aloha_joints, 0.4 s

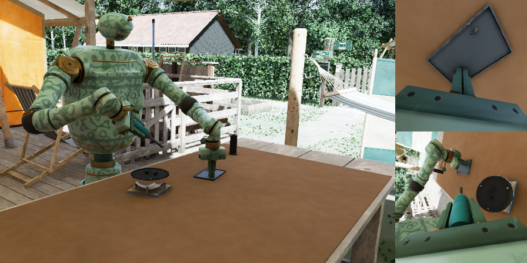R joints 43 46 -25 101 135 -100 33, 471 -187 244, -1 81 -58, 51 -50 -70, 37. L joints 63 11 -63 51 82 -99 -154, 579 133 15, 0 0 -100, 63 78 0, 2. Torso joints 324. Base. Camera 1463 -1126 522, -60 78 -20, 79 61 3
[1.099, 0.190, -1.092, 0.896, 1.439, -1.736, -2.683, 0.01, 0.743, 0.810, -0.441, 1.757, 2.356, -1.737, 0.580, 0.34, 0.324, 0.000, 0.000, 0.000]

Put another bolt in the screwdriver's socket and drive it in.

[1.099, 0.197, -1.091, 0.917, 1.446, -1.752, -2.667, 0.00, 0.705, 0.815, -0.418, 1.792, 2.327, -1.703, 0.567, 0.25, 0.324, 0.000, 0.000, 0.000]
